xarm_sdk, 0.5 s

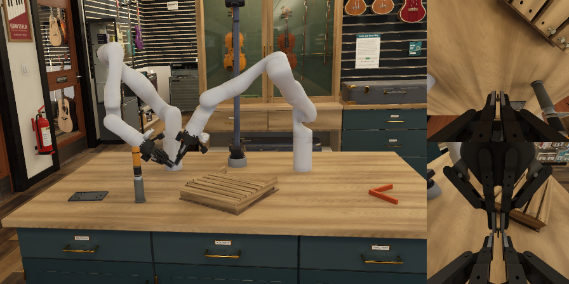R 341 -276 117, 0 80 -61, 100 0 0, 14. L 342 -234 132, 1 -50 -87, 100 1 0, 6. Camera 2002 176 633, -96 -14 -24, -14 99 -4
right.set_servo_cartesian([341.4, -276.1, 117.3, 180.0, -52.7, 90.0])
right.set_gripper_position(139)
left.set_servo_cartesian([341.9, -233.6, 132.1, 180.0, 29.8, 90.7])
left.set_gripper_position(59)

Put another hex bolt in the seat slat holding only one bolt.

right.set_servo_cartesian([332.7, -319.3, 158.5, 186.1, -44.6, 81.9])
right.set_gripper_position(99)
left.set_servo_cartesian([345.0, -220.7, 152.7, 181.6, 27.7, 94.5])
left.set_gripper_position(33)
